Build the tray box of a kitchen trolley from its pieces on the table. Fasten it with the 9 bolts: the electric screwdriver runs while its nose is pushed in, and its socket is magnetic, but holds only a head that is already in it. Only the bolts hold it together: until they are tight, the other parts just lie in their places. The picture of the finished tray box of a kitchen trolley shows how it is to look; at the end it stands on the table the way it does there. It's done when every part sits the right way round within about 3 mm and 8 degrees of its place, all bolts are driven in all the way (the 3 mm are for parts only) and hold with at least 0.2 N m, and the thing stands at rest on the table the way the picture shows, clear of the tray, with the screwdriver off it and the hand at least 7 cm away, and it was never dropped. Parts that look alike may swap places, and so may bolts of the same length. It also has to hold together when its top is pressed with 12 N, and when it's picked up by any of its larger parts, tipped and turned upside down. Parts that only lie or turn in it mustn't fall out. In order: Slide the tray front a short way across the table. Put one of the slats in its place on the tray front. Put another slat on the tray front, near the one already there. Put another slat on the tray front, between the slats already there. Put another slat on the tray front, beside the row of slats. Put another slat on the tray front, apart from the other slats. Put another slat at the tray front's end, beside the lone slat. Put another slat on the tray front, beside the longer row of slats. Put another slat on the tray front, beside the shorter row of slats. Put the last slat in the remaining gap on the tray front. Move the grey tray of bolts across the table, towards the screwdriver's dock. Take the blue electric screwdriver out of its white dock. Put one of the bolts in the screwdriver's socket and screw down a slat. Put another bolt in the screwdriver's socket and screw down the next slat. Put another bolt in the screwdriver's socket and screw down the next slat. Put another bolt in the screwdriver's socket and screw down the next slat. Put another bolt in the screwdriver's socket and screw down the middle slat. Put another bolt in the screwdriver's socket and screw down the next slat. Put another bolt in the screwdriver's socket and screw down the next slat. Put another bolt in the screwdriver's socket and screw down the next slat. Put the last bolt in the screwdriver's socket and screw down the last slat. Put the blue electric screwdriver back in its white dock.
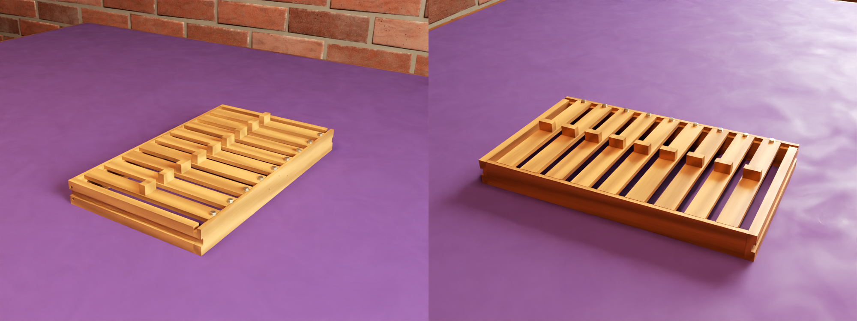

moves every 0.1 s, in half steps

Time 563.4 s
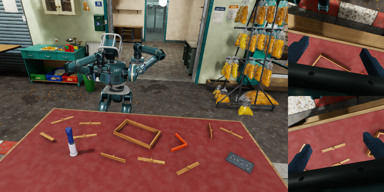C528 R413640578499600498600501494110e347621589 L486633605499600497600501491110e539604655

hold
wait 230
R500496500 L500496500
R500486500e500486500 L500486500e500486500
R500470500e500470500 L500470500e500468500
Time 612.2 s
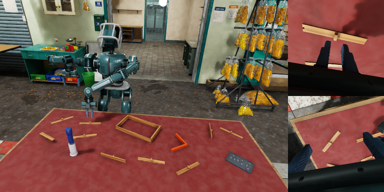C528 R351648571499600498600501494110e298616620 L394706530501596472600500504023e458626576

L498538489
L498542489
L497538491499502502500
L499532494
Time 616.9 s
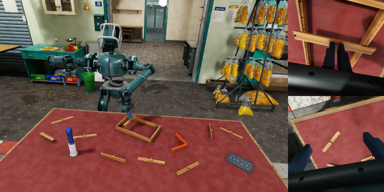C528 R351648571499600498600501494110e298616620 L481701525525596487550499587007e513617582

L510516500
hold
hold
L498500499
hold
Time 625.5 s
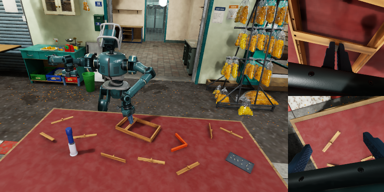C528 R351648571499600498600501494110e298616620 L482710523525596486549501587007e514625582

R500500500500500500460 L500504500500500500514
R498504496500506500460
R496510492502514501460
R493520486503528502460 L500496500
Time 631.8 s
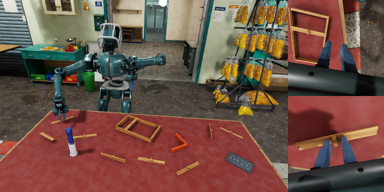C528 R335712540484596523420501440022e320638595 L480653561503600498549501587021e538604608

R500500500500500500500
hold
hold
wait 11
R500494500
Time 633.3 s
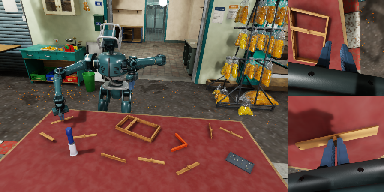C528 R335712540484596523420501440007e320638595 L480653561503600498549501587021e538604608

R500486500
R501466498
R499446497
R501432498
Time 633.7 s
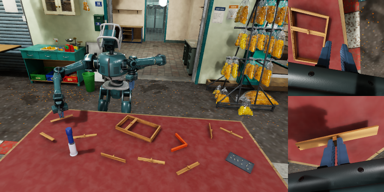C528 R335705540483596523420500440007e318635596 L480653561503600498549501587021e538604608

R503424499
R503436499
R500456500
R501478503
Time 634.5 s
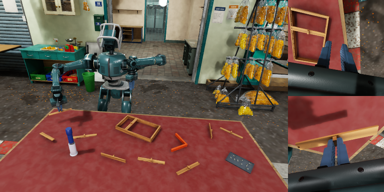C528 R336691540484596523420501440007e317628597 L480653561503600498549501587021e538604608

B500500501
B501500508
B504500520
B507500536
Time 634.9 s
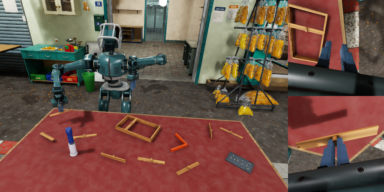C528 R340691535483596522422501437007e318628594 L484653562503600498545501589021e539604610

B510499549
B512499560
B513500567
L500500500 B514500572
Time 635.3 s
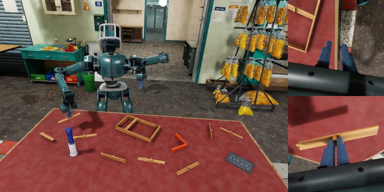C528 R366691517479596519435501424007e332628572 L501653570503600498528501596021e547604626

B514500574
B514500572
B513500566
B511499558
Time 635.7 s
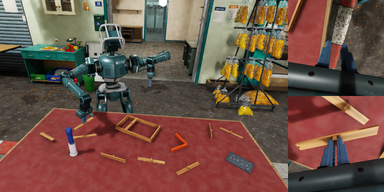C528 R398691503475596514452501412007e354628549 L520653583503600499508501600021e552604648

B508499547
B506500534
B504500519
hold
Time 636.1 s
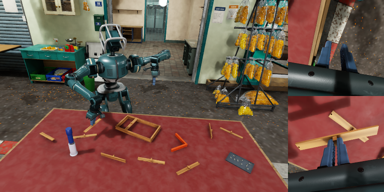C528 R412691499474596512460501408007e367628540 L526653589503600499499501600021e553604659

hold
hold
hold
hold
hold
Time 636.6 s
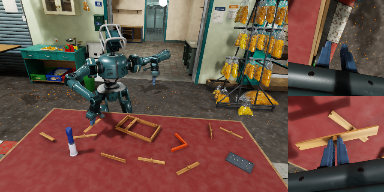C528 R411691499474596512460501408007e367628540 L526653589503600499499501600021e553604659

hold
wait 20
R503500502501496498500
R508500506502488497500
R517502511505474493500
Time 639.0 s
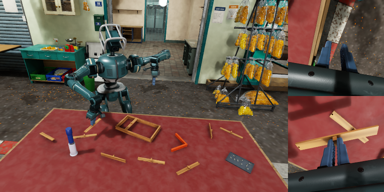C528 R412691500475596512464502407007e367628540 L526653589503600499499501600021e553604659

R528502516505460489500
R536504522506448487500
R539504524507440486500
R541502525507436486500
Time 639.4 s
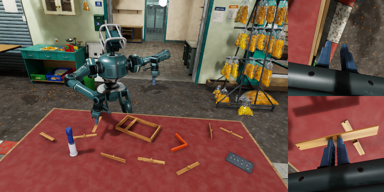C528 R418691504480598508500508400007e366629540 L526653589503600499499501600021e553604659

R541498525506434485500
R541498525506434485500
R541500525505434486500
R541500525502434487500
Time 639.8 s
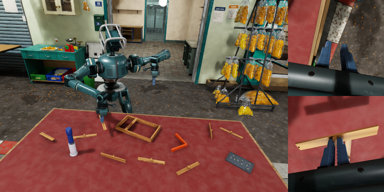C528 R426691509488599504548509413007e366629540 L526653589503600499499501600021e553604659

R541500525499434487500
R541500525499434487500
R541500525499434487500e508496498
R541500525498434489500
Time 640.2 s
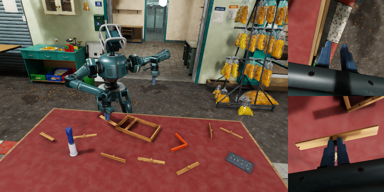C528 R434691514496600499584503446007e367630540 L526653589503600499499501600021e553604659

R544500525495434489500
R544502525494434491500
R542500524493432493500
R542500524491434492500
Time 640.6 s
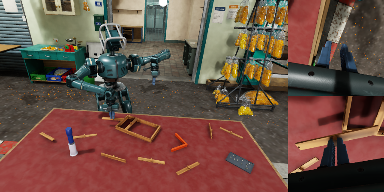C528 R443691519504600495600495494007e370630539 L526653589503600499499501600021e553603659

R544500525490434490500
R541502525488434492500
R541502525487434494500
R539502524487434494500
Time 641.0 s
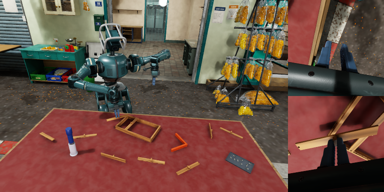C528 R452692524514599491590491542007e373631539 L526653589503600499499501600021e553603659

R540504527486434495500
R540510527485438494500
R538516526483442496500
R533522520486452495500
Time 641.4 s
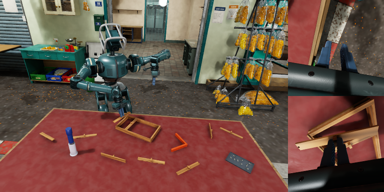C528 R461694529522597488561496579007e377633539 L526653589503600499499501600021e553603659

R524524514489464498500
R513522509494478498500
R507516505
R501510503500498500500
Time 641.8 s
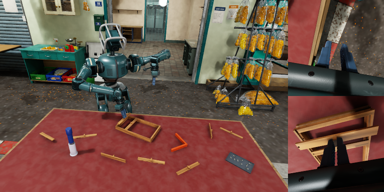C528 R465698532525596488545499589007e379635539 L526653589503600499499501600021e553603659

R500504500
hold
hold
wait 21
R500502500
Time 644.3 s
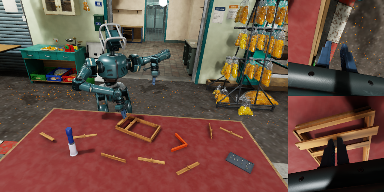C528 R465699531525596488545499589007e379635539 L526653589503600499499501600021e553603659

R502506501
R503510499
R504512498503498499500
R503514499
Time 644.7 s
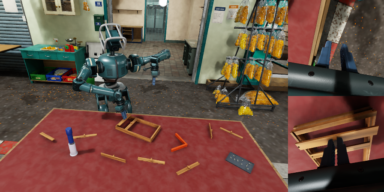C528 R465701531525596489544498590007e380637539 L526653589503600499499501600021e553603659

R503516499501500498500
R502516501501500498500
R500512500
R500508500
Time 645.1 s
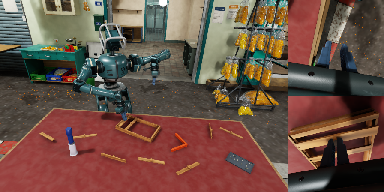C528 R466704531526596490544497590007e380638539 L526653589503600499499501600021e553603659

hold
R501502498
R499502497
R499502497
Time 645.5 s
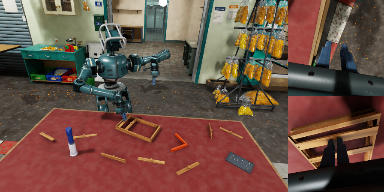C528 R466705531526596490544497590007e380639539 L526653589503600499499501600021e553603659

hold
R498502499499500502500
R498504499496500502500
R498506499e506492499
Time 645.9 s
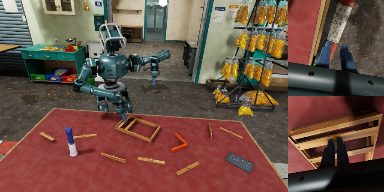C528 R465705531525596488544499590007e381639539 L526653589503600499499501600021e553603659

R498506499496500502500
R499504497
R501504498
hold
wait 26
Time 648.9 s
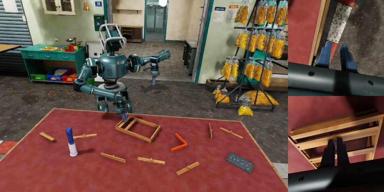C528 R466706531525596487544501590007e382638539 L526653589503600499499501600021e553604659

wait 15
R498504499500500500514
hold
hold
hold
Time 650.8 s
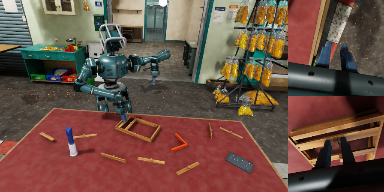C528 R465706530525596487544501590021e381638539 L526653589503600499499501600021e553604659

R500496500
R500488500
R492478497500506500500
R481470492503514499500
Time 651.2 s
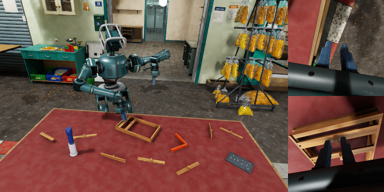C528 R465704530524596487546501589021e381637539 L526653589503600499499501600021e553604659

R461470483507528497517
R440476474512544496500
R422484466515558496500
R412492462515564496500
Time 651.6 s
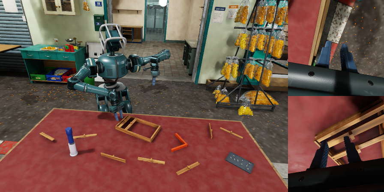C528 R452699525523596487570493571038e369635539 L526653589503600499499501600021e553604659

R409496460515568496500
R407498459516568494500
R406500457516568494500
R401498457515568496500
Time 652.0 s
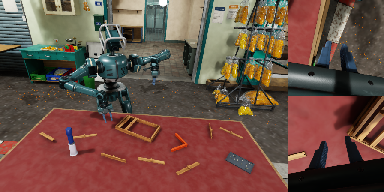C528 R432698517520597487595483526038e352635543 L526653589503600499499501600021e553604659

R404496456514568497500
R407498459515570496500
R409500460515570496500
R408500461514568497500e453492526
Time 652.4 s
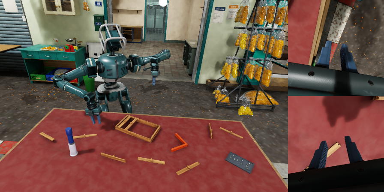C528 R411698509517598488594480474038e339635549 L526653589503600499499501600021e553604659

R408498461512568496500
R408496461512568496500
R407498459512568496500
R407502459512568496500
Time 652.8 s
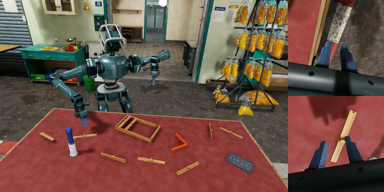C528 R391697501514598490568483429038e330634555 L526653589503600499499501600021e553604659

R407502459512570496500
R407498459512570496500
R409496460512568496500
R409498460511568498500e493494507
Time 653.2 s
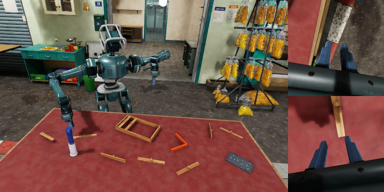C528 R372697493513599492523489403038e326634558 L526653589503600499499501600021e553604659

R406502460509570497500
R407500459509570497500
R411498461508566498500
R417498463508560498500
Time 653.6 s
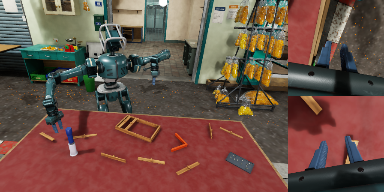C528 R353697485511599493472497404038e326634558 L526653589503600499499501600021e553604659

R431498470507548497500
R454498478504534501500
R476498486502520501500
hold
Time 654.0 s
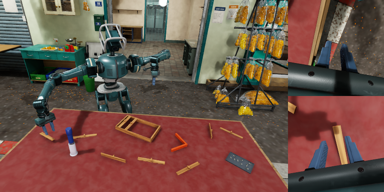C528 R342696480510599494447501415038e329635556 L526653589503600499499501600021e553604659

R498500499
hold
hold
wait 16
R500504500
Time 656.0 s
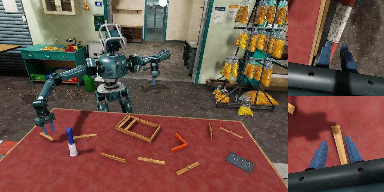C528 R342696479510599494447500415038e329635556 L526653589503600499499501600021e553604659

R500510500
R501520498
R502534494
R503542492
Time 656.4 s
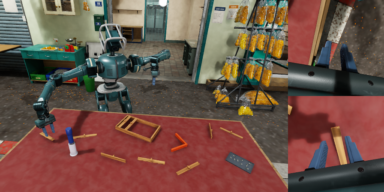C528 R342700479510599494446501416038e331636555 L526653589503600499499501600021e553604659

R502544494
R501536496
R499528497
R498518499
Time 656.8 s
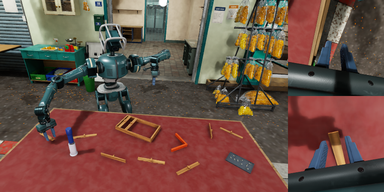C528 R343708478510599494447501415038e334640553 L526653589503600499499501600021e553604659

R500512500
R503506499
hold
hold
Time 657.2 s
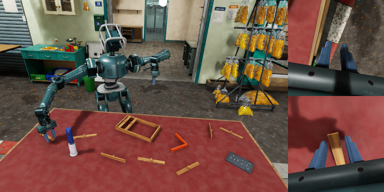C528 R343710478510599494447501415038e335641553 L526653589503600499499501600021e553604659

R499500502500500500462
hold
hold
hold
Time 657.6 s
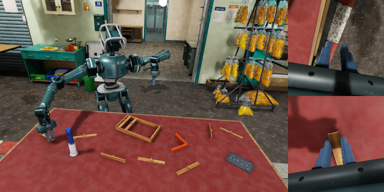C528 R343710478510599494447501415020e334640553 L526653589503600499499501600021e553604659

hold
hold
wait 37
R501496498 L496500495499502502503
R501490498 L490498483495504507500
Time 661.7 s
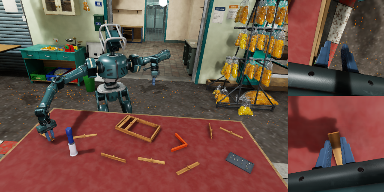C528 R343709478510599494447501415020e334640553 L525653588502600498500502600024e553604659

R506476502501500498500 L476496467488506514500
R513460506503498495500 L462494450483510522500
R527446511507496490500 L450492432476514528500
R543440515510494482500 L440492418471516531500
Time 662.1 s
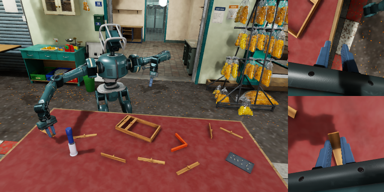C528 R347700479516599497448506415020e333637553 L516652576485598485507516598024e553605655

R563440521514494476500 L436490413469516535500
R579444527517492471500e506482495 L438488414466516535500e498520467
R590452532518490466500 L439486412465516534500
R595460535519488465500 L438484410463514533500
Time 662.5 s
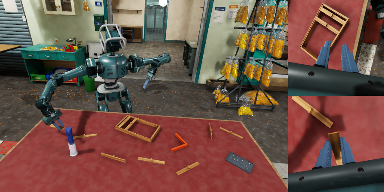C528 R363689485537592511458527414020e333634553 L503650557459585466511542590024e553610647

R596466536519488462500 L440486413464514531500
R598466538519488462500 L448488423466512528500
R598464538519490462500 L460490439473508522500
R599464536519490462500 L472492459480506515500e496518481
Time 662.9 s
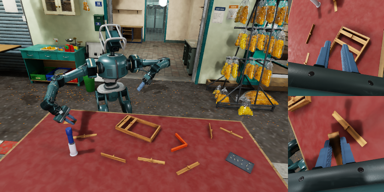C528 R382682492559576526475548416020e336636551 L492647542442567454508562578024e552617638

R597464535519490462500 L484496477487502508500
R598462533517490461500
R596462534517492461500 L498500499499500502500
R594462533517492461500
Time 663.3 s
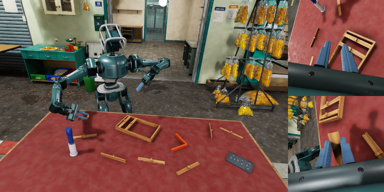C528 R402675498575553539497563422020e340640549 L491647540440563452507565576024e551618637

R591460533517492461500
R590460532515492460500
R590460532515492460500e528522490
R590460532516494462500
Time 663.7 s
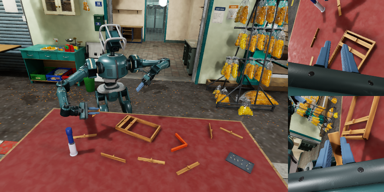C528 R421668505584524549521569431020e346646547 L491647540440563452507565576024e551618637

R590460532516494462500
R588462531515494460500
R588462531515496460500
R591460530517496461500
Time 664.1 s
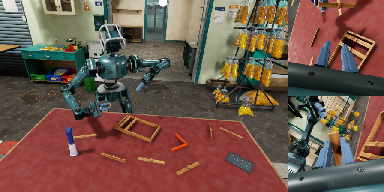C528 R440661511584493553543567440020e355653545 L491647540440563452507565576024e551619637

R589458529517496461500
R586458527517496461500
R583460527517496461500
R582464529517498461500
